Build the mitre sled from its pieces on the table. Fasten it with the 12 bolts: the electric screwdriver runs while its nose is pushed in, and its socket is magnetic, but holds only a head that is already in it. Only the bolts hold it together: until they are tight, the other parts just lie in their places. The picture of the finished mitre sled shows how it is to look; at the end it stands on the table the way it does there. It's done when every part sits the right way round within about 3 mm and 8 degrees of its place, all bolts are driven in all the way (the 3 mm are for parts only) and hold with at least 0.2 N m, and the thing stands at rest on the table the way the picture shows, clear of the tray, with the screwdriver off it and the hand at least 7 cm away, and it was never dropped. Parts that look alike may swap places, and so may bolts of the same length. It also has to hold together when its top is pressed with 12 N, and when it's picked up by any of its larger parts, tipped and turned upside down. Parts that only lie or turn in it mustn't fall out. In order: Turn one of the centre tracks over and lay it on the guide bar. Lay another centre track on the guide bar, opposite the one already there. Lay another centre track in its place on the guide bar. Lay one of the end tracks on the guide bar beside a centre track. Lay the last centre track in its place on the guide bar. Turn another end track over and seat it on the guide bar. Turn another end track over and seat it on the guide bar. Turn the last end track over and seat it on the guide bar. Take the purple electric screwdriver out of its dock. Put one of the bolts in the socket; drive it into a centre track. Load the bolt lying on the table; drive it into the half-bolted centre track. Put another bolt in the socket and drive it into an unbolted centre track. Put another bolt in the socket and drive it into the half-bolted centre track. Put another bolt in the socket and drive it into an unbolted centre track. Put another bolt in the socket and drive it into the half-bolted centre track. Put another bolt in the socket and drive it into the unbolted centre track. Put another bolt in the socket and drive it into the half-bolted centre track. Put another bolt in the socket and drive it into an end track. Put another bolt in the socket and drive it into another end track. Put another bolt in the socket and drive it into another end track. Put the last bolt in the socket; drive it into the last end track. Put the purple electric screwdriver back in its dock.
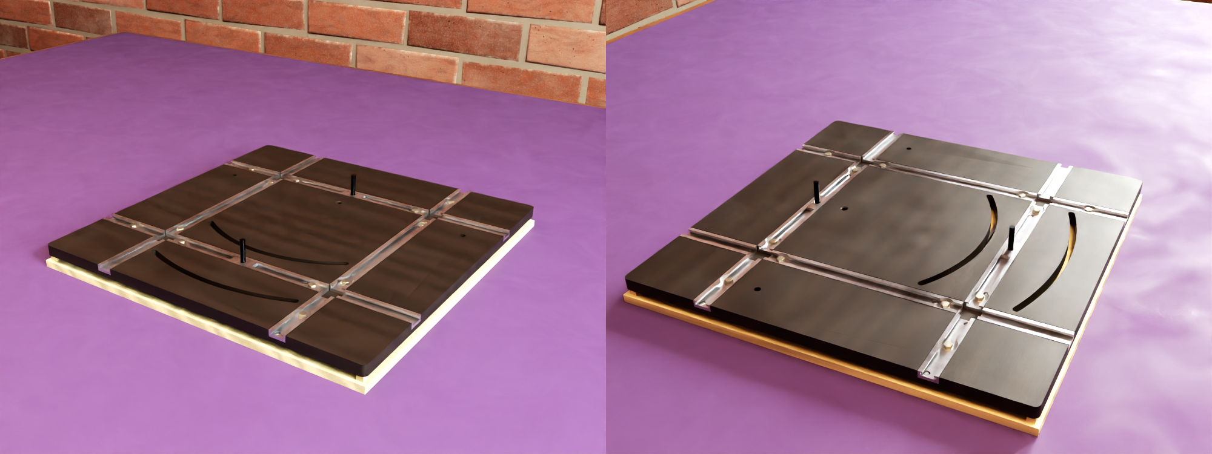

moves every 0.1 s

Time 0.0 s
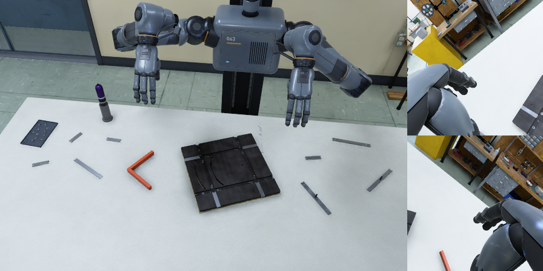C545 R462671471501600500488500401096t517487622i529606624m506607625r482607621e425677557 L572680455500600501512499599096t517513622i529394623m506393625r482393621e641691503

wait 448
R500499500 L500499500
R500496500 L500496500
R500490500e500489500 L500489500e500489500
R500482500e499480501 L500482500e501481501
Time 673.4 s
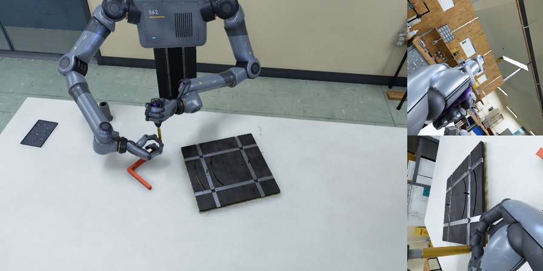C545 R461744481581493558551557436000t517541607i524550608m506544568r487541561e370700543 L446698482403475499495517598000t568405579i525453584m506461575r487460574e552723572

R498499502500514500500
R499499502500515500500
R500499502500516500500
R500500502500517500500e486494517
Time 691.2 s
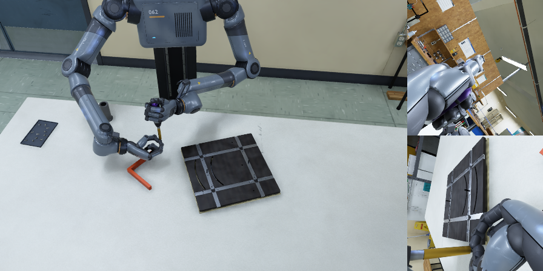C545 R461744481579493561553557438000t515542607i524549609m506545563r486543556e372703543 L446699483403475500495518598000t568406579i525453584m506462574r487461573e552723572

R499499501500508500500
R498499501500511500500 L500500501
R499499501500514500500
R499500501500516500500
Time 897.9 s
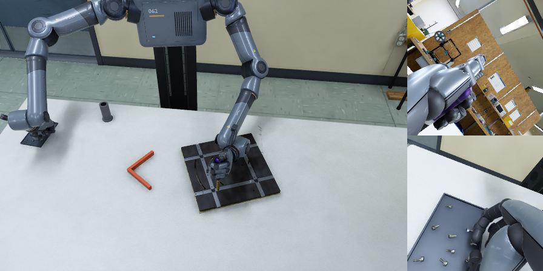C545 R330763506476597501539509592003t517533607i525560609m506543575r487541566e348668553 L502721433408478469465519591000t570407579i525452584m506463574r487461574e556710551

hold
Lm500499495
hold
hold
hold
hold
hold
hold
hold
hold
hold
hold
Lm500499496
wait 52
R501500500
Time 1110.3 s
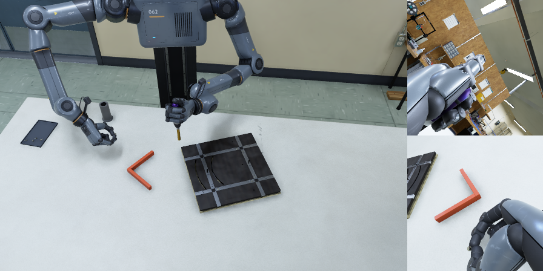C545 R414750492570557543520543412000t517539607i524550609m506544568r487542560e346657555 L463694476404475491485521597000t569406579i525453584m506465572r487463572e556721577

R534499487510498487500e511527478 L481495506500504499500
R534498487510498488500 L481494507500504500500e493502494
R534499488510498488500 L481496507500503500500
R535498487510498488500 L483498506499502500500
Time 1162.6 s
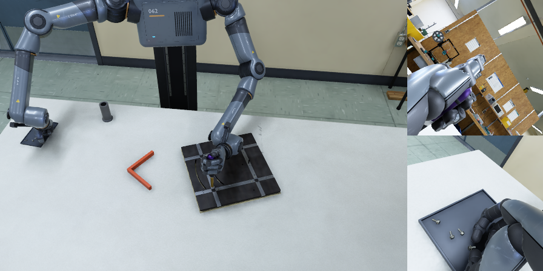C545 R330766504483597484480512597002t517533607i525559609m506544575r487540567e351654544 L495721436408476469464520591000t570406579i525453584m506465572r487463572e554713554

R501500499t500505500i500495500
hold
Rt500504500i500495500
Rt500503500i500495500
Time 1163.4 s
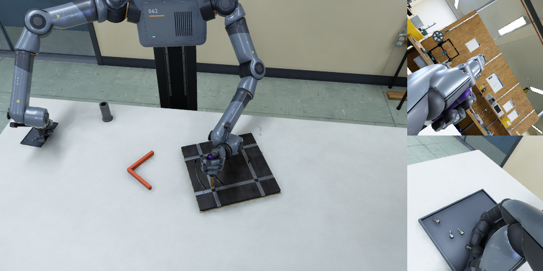C545 R330766503483597484480512597000t517540608i524552609m506544575r487540567e351654544 L495721436408476469464520591000t570406579i525453584m506465572r487463572e554713554

Rt501505497i500493496m500500497r500500497
hold
Rm500500497r500500497
Rm500500497r500500497
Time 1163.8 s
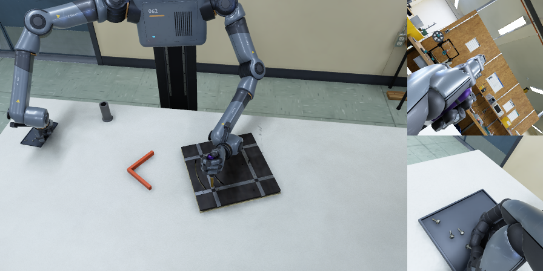C545 R330766503483597484480512597000t517540607i524550609m506544571r487540563e351654544 L495721436408476469464520591000t570406579i525453584m506465572r487463572e554713554

Rm500500497
Rm500500497r500500497
Rm500500497r500500497
Rt501504498i500496497m500500499r500500499
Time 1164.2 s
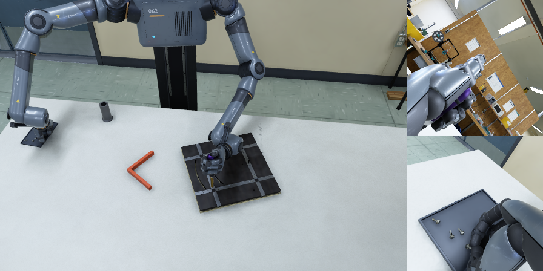C545 R330766503483597484480512597000t517540607i524550609m506544567r487540559e351654544 L495721436408476469464520591000t570406579i525453584m506465572r487463572e554713554

Rt500500499i500501499m500500503r500500502
Rt500495500i501507500m500500506r500500506
Rt500493501i501509501m500500506
Rt500494501i501507501m500500505r500500505
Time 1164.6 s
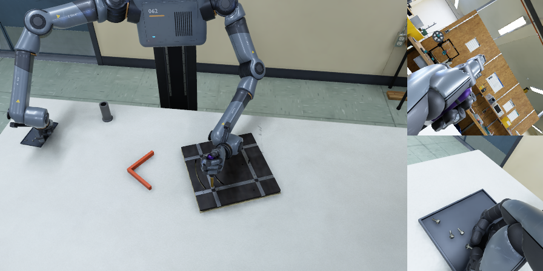C545 R330766503483597484480512597000t517535607i525557609m506544573r487540565e351654544 L495721436408476469464520591000t570406579i525453584m506465572r487463572e554713554

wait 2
Rt500498500
hold
R500499499
R501497499
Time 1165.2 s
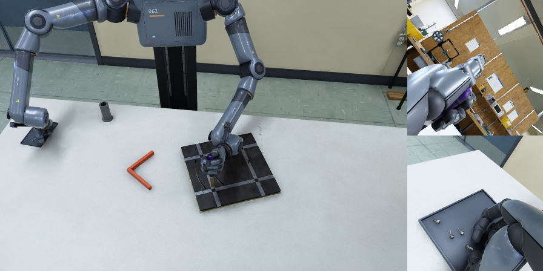C545 R330766503483597484480512597003t517532607i525559609m506544575r487540567e351654544 L495721436408476469464520591000t570406579i525453584m506465572r487463572e554713554

R501495498t500501500
R501494496
R501494494
R500495494500499501500
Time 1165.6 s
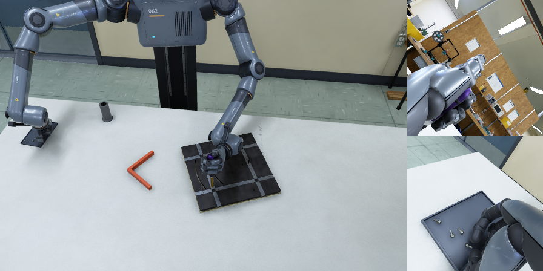C545 R330763502482597484480512597002t517533607i525559609m506544575r487540567e351653544 L495721436408476469464520591000t570406579i525453584m506465572r487463572e554713554

R500497495
R501499497501500500500
hold
hold
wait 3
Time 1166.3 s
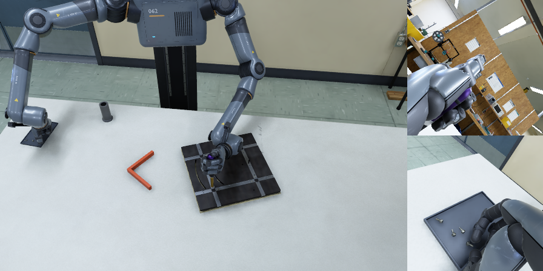C545 R330763501482597485480512597002t517533607i525559609m506544575r487540567e352653543 L495721436408476469464520591000t570406579i525453584m506465572r487463572e554713554

hold
hold
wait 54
R500500500501503501500
R500501500502506501500
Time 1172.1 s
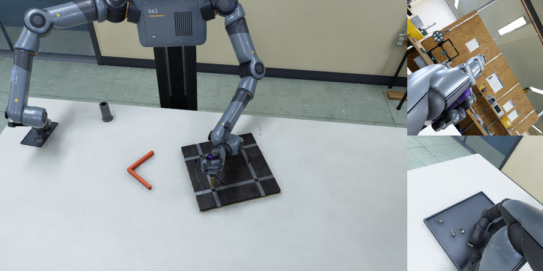C545 R330763501481597485481511598002t517533607i525559609m506544575r487540567e352653543 L495721436408476469464520591000t570406579i525453584m506465572r487463572e554713554

R500503501503510501500
R499504502503513502500
R499504502504513502500
R499503501504511502500
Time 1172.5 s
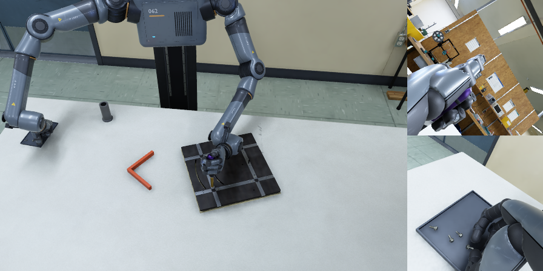C545 R330764502477597494498506600002t517533607i525559609m506544575r487540567e354657540 L495721436408476469464520591000t570406579i525453584m506465572r487463572e554713554

R500503500502507501500
R500503500501503501500
R500504500
R500504500500500500500
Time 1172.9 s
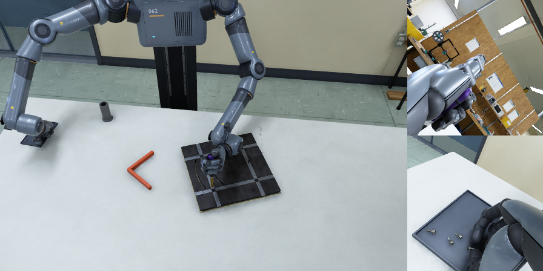C545 R329766503476597498505504600002t517533607i525559609m506544575r487540567e355660539 L495721436408476469464520591000t570406579i525453584m506465572r487463572e554713554

R500504499
R501505499
R501505499
R500500499i500501500
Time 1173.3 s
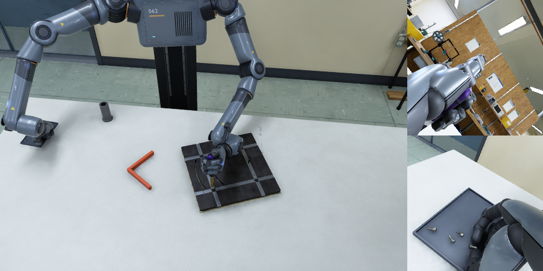C545 R329767503476597497505504600002t517533607i525559609m506544575r487540567e355661538 L495721436408476469464520591000t570406579i525453584m506465572r487463572e554713554

hold
R500500499
hold
R501500500
hold
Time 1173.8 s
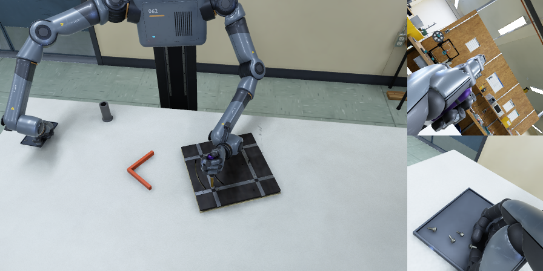C545 R329767503476597497505504600002t517533607i525560609m506544575r487540567e355661538 L495721436408476469464520591000t570406579i525453584m506465572r487463572e554713554

Rt500501500i500498500
Rt500505500i500495500
hold
Ri500495500
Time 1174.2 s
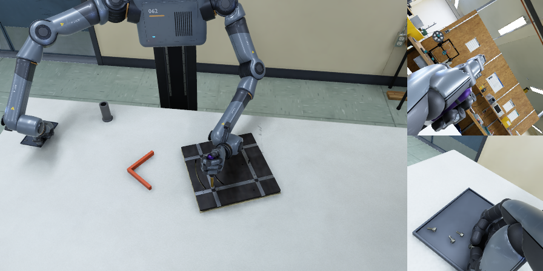C545 R329767503476597497505504600000t517538607i525555609m506544575r487540567e355661538 L495721436408476469464520591000t570406579i525453584m506465572r487463572e554713554

Rt500503500i500495500
Rt500503500i500495500
hold
Rt500503500
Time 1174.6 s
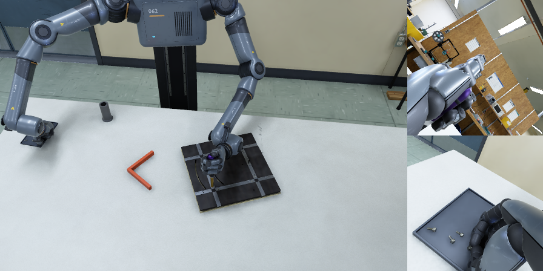C545 R329767503476597497505504600000t517539608i524551610m506544575r487540567e355661538 L495721436408476469464520591000t570406579i525453584m506465572r487463572e554713554

Rt500501499i500498498m500500499
Rt501502498i500496497m500500497r500500498
Rr500500497
Rt501503499i500495498m500500497
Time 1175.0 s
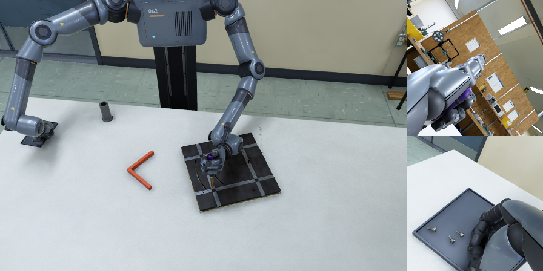C545 R329767503476597497505504600000t517539607i524551609m506544572r487540564e355661538 L495721436408476469464520591000t570406579i525453584m506465572r487463572e554713554

Ri500496498m500500497r500500497
Rm500500497r500500497
Rm500500497
Rr500501498
hold
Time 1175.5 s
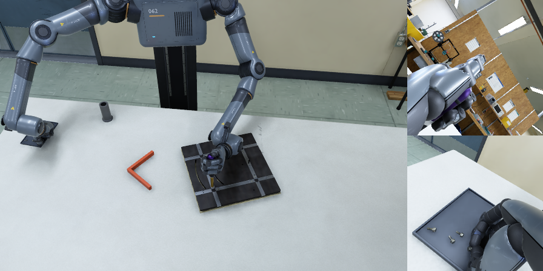C545 R329767503476597497505504600000t517539607i524550609m506544568r487541561e355661538 L495721436408476469464520591000t570406579i525453584m506465572r487463572e554713554

hold
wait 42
R500499499
R500497499 L502507500
R501494499500501500500
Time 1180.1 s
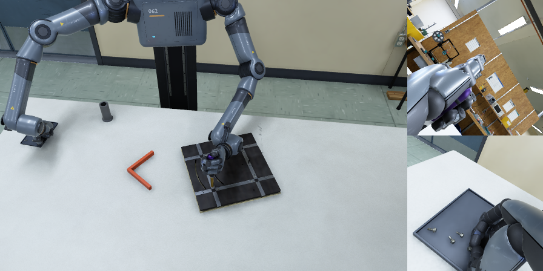C545 R329766503476597497505504600000t517539607i524550609m506544568r487541560e355660539 L495721436408476469464520591000t570406579i525453584m506465572r487463572e554713554

R503490499
R507486497498503499500 L502506500
R514484495496508497500
R523483492493513496500 L502505501
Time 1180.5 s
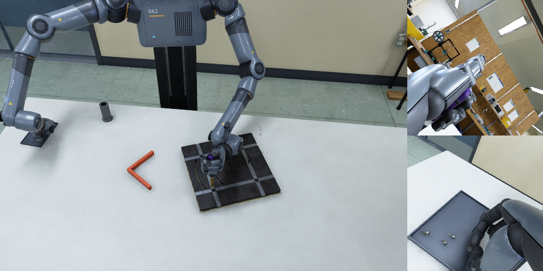C545 R333761502478597496511507599000t517539607i524550609m506544568r487541560e353656541 L495721436408476469464520591000t570406579i525453584m506465572r487463572e554713554

R532483488490517495500 L502504501
R539483486488521495500 L502503501
R545484485486523496500 L502503501
R546486483486525496500 L502501501
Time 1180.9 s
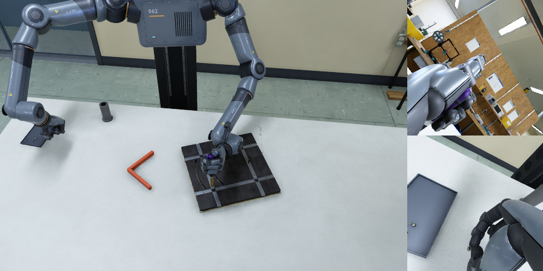C545 R349753495480597484541523588000t517539607i524550609m506544568r487541560e350650547 L495720436408476469464520591000t570406579i525453584m506465572r487463572e554713554

R542488482488525495500t502504498 L502498501
R536491479490526494500 L501496500
R530493477492526492500 L500493500
R526495476493525489500 L500490501
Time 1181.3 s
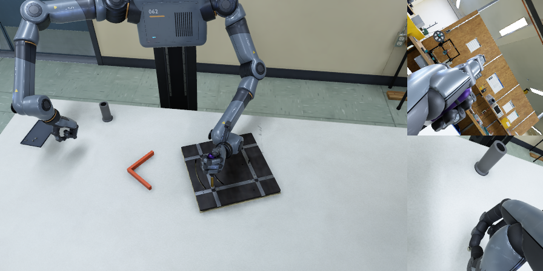C545 R366749485480595477573530562000t517539607i524550609m506544568r487541560e349648549 L496719436408475469464519591000t570406579i525454584m506465572r487463571e555714555

R521497475494525487500 L500489502r500499497
R517498474494525486500 L499488502
R515499474493525486500 L497489502
R516499474491525487500e498503504 L497489503500501499500
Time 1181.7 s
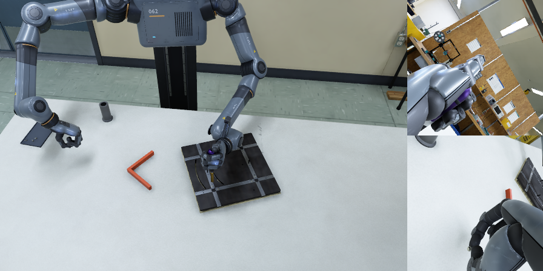C545 R375747472491596473596515522000t517540607i524550609m506544568r487541560e349651550 L495714437408476468463518591000t569406579i525454584m506465571r487463571e556713557

R517500475489525488500 L496488504
R518501475488525489500 L496487504500501500500
R518502476487525491500 L495489505500501500500
R518502475486526492500 L493489506500502500500
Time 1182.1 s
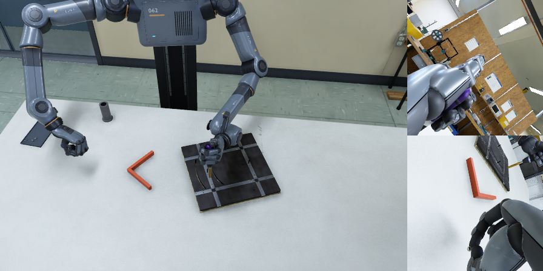C545 R383747460493591460599500483000t517540607i524550609m506544568r487541560e347655553 L493709439408475470465518592000t569406579i525454584m506465571r487463571e557713558

R518501475486526493500 L492491508
R517500478488525496500 L492491508499502499500
R515500482491525498500 L491490508499502499500
R513500487495525499500 L490490509500502500500
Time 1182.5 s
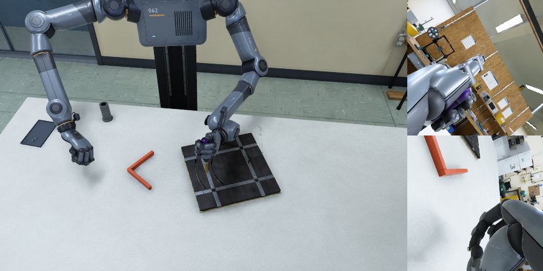C545 R389747451483586451587490452000t517540607i524550609m506544568r487541560e347664556 L490705442407476472468519593000t569406579i525454584m506465571r487463571e557714560

R511499493501524500500 L488493511500502500500
R511497498507524499500e504500488 L487493512499503500500
R511496504512523498500 L488494512499503500500
R509497508515522496500 L488494512499503500500
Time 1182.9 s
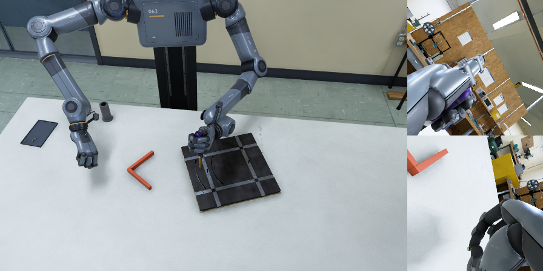C545 R394746451470590468565495424000t517540607i524550609m506544568r487541560e348665552 L484702447406475476471519594000t569406579i525454584m506465571r487463571e557716562

R507497508516522495500 L487493512500503500500
R507498509516522494500 L486493512500503499500
R507496508515522492500 L487493513499503499500
R507496508515523491500 L487495513499503500500
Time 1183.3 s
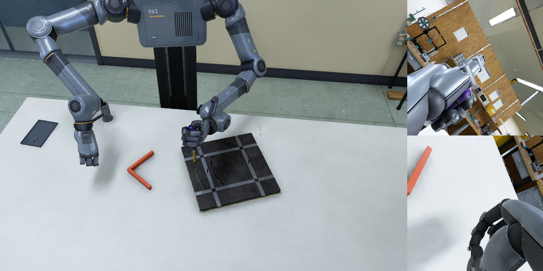C545 R397745455475597500536509407000t517540607i524550609m506544568r487541560e351663546 L478700453405475480475520595000t569406579i525454584m506465571r487463571e557717564

R506496508514522490500 L487495512500503500500
R505496508512522489500 L486494512500503500500
R504497509511522488500 L487494512499503500500
R505496510511521487500 L487495512499503499500
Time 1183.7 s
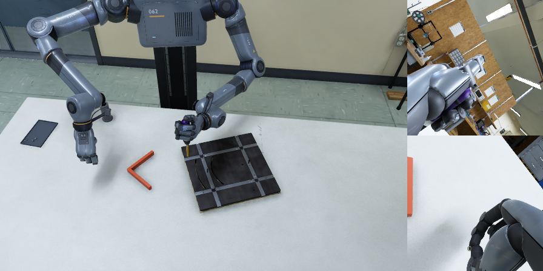C545 R400744460497597524506524403000t517540607i524550609m506544568r487541560e352662544 L473698458405474485479520596000t569406579i525454584m506465571r487463571e556718566

R507497510510519487500 L487495512500503499500
R510499509508515486500 L487495512500503500500
R512500508507511485500 L486494512499503500500
R514501507507507485500 L486494512499503500500
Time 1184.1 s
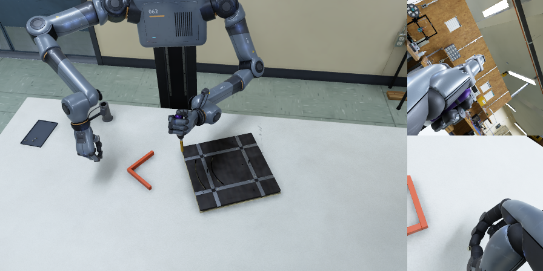C545 R405743465524591535490538408000t517540607i524550609m506544568r487541560e351662545 L467695463404474489483521596000t569406579i525454584m506465571r487463571e555719567

R518501506506503484500 L487495512500503500500
R521501505505500484500 L487496512500503500500
R523501505505499484500 L487494512499503500500
R523502506505499484500 L487494511
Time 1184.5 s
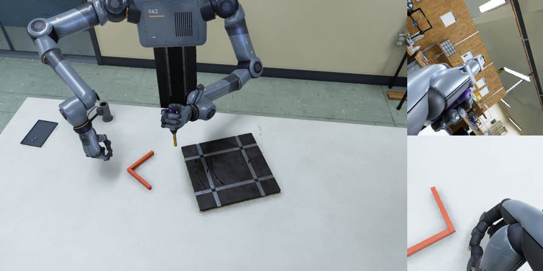C545 R415743467546579541499547412000t517540607i524550609m506544568r487541560e352665545 L461693469404473493487521597000t569406579i525454584m506465571r487463571e554720568

R522502506506499484500 L487496511500502499500
R522503506506498484500e505510494 L487497512500503499500
R523503505506498484500 L488498512
R523503505507499485500 L489499511499501500500
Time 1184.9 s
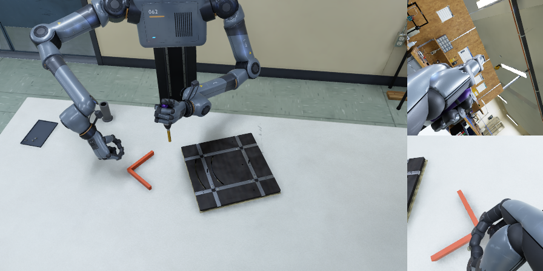C545 R426744470562561549514553416000t517540607i524550609m506544568r487541560e354670543 L455692474404473496490521597000t569406579i525454584m506465571r487463571e551722570

R523503506507499485500 L489499511499502500500
R523503506507499485500 L490499510
R523503506507499485500 L491500508500501500500
R523503506508499485500 L492502508
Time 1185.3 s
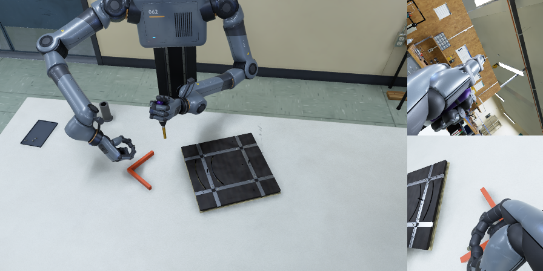C545 R437744472573540556528557423000t517540607i524550609m506544568r487541560e358679541 L451692478404472498492522597000t569406579i525454584m506465571r487463571e549724572

R523504506508499485500 L493502507500501499500
R523504506508498485500 L494502506
R524504506508498485500 L494501506
R524503506508499486500 L495502505
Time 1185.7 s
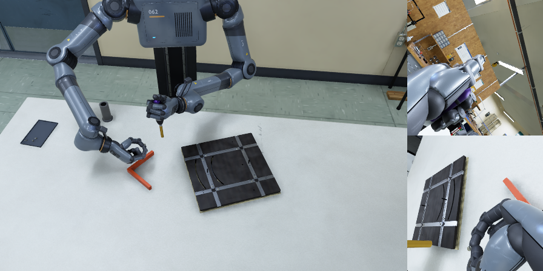C545 R447745475578515561543558431000t517540607i524550609m506544568r487541560e365689539 L448693481404473499493522597000t569406579i525454584m506465571r487463571e547725574

R523503507508499488500 L497502503
R522501508507499490500 L498502502
R520500509505499492500e511509499 L498502502
R517499509503500495500 L498502502
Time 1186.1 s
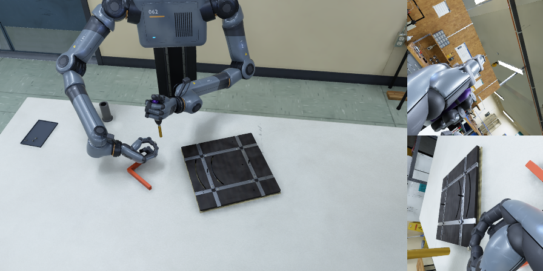C545 R458745479578495563554557438000t517540607i524550609m506544568r487541560e372697538 L447695482404473499493522597000t569406579i525454584m506465571r487463571e546725575

R512498508502500497500 L498501502
R508498507 L498501502
R505499505
hold
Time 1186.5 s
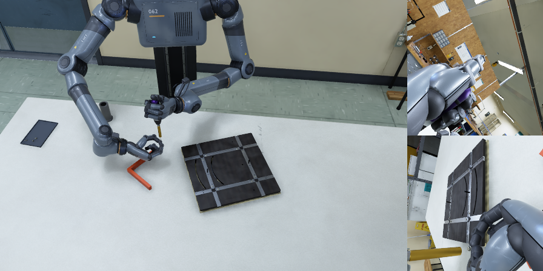C545 R461744481578493563555557439000t517540607i524550609m506544568r487541560e372697539 L446695482404473499493522597000t569406579i525454584m506465571r487463571e546725575

R501499501t501504498 L501500500
R501499500
L500500501
Rt501503499
